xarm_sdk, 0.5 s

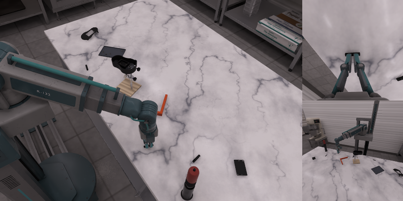R 437 -346 28, 0 0 -100, 94 -35 0, 6. Base. Camera 137 -810 972, 36 54 -76, 83 -56 0
arm.set_servo_cartesian([436.9, -346.2, 27.8, 179.8, -0.2, 69.5])
arm.set_gripper_position(51)
base.move(0.0, 0.0, 0.0)

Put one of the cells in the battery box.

arm.set_servo_cartesian([437.2, -346.4, 22.6, 179.8, -0.2, 69.6])
arm.set_gripper_position(70)
base.move(0.0, -0.2, 0.0)
